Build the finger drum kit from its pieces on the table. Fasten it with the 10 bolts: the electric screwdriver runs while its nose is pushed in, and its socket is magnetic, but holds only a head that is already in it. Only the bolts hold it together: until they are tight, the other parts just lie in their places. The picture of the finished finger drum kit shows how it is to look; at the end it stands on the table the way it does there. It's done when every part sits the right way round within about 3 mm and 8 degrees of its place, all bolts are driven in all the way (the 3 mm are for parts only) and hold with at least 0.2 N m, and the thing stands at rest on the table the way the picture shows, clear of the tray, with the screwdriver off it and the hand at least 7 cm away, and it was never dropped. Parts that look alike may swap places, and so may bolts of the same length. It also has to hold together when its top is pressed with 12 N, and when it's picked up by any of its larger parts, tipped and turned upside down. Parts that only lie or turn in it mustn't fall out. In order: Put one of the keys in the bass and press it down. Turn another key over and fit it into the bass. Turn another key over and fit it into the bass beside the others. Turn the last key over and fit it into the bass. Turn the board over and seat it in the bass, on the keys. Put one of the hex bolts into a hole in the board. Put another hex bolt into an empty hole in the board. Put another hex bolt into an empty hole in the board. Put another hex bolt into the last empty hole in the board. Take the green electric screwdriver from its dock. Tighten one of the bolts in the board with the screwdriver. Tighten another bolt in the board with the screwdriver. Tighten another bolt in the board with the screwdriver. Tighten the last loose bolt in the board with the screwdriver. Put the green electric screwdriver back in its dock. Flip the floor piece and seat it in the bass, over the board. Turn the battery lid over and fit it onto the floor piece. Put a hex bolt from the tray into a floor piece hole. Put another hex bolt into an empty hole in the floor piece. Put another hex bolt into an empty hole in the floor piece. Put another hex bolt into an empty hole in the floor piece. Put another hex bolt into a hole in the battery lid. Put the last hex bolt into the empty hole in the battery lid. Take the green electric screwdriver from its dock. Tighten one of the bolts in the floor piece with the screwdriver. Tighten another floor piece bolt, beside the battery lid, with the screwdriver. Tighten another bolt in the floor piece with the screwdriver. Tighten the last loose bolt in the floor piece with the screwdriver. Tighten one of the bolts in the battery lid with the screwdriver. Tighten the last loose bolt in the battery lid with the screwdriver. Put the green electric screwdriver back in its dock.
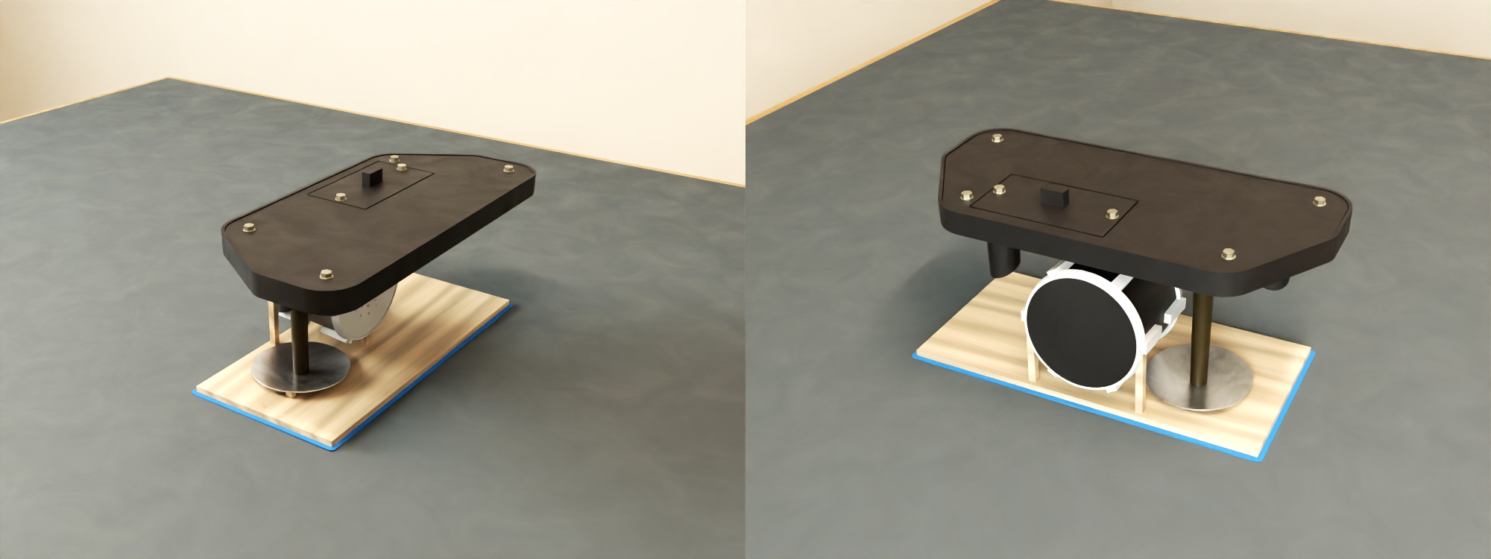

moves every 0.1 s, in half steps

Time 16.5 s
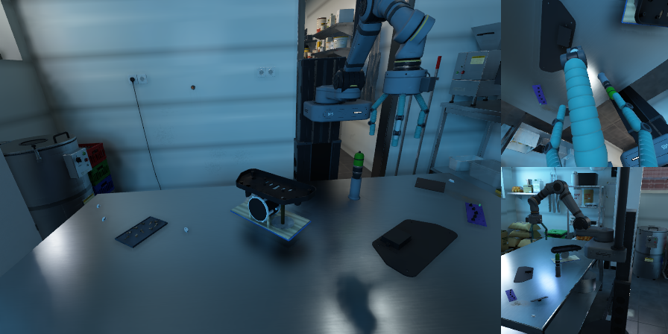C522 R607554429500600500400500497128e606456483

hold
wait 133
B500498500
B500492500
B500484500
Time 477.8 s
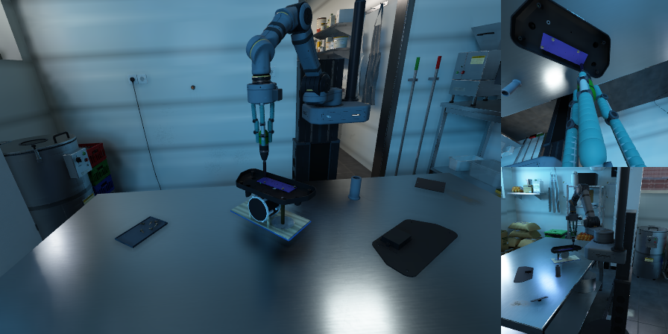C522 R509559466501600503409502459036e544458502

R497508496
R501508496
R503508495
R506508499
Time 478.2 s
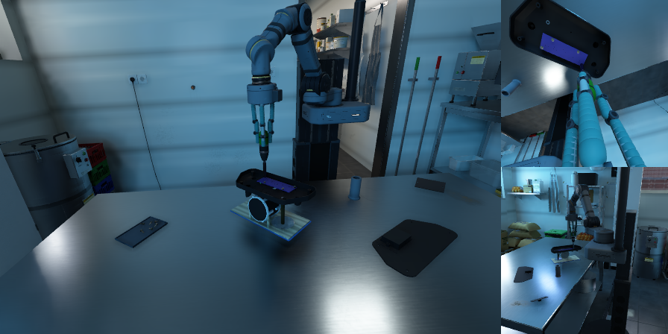C522 R509560465501600504409503460036e544459501

R508508500
R507508503
R505508505
R501508506
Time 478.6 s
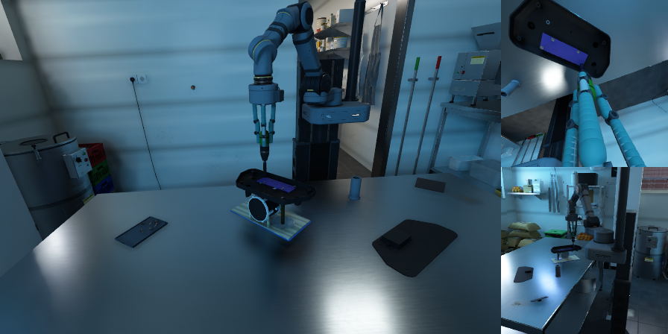C522 R509560466499600503409501459036e545458501

R499508506
R499508504
R498510500
hold
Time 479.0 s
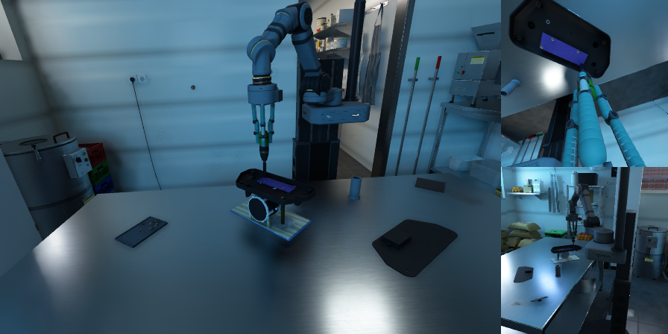C522 R509560466501600503409502459036e544458502

R502508500
hold
hold
hold
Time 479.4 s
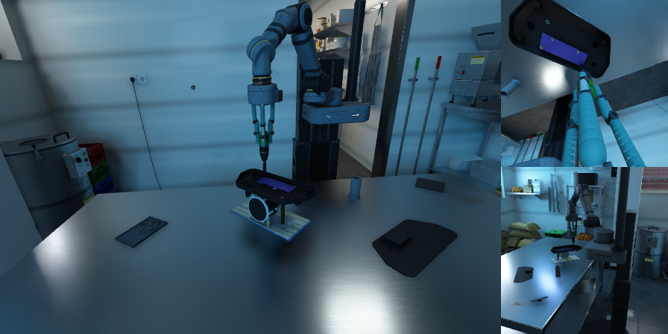C522 R509560466501600503409502459036e544458501

hold
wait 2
R502502502
R502494500
R502496500
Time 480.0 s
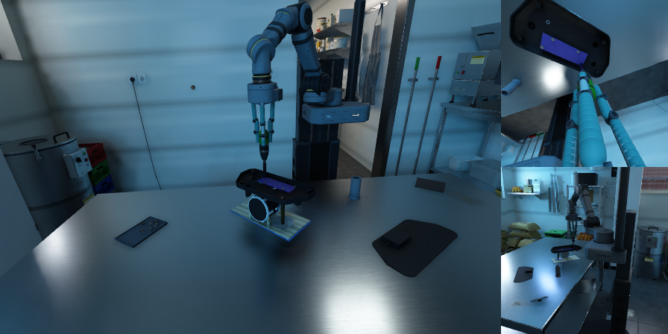C522 R509559466501600504409502460036e544458501

R502500502
R502506502
R502514502
R502516502
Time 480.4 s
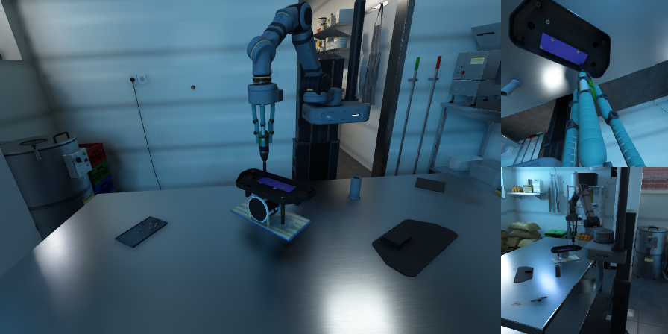C522 R509560466500600503409502459036e544458501

hold
hold
hold
hold
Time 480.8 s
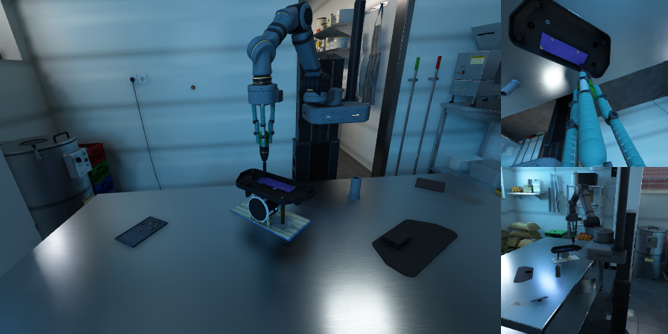C522 R509560466500600503409502459036e544458501

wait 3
R502508500
R502496500
R502478500
R502468500
